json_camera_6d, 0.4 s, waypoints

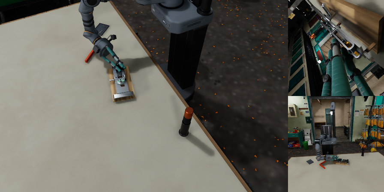R -127 -161 1303, 65 72 -26, -14 45 88, 23. Base. Camera 1025, -2 -59 -81
{"arm": {"position": [-0.127, -0.161, 1.303], "rotation": [-0.751, 0.534, -0.389, -0.138, 0.448, 0.883], "gripper": 0.023}, "base": [0.000, 0.000, 0.000]}

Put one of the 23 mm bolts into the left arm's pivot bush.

{"arm": {"position": [-0.144, -0.184, 1.302], "rotation": [-0.751, 0.529, -0.394, -0.141, 0.455, 0.879], "gripper": 0.028}, "base": [0.000, 0.000, 0.000]}
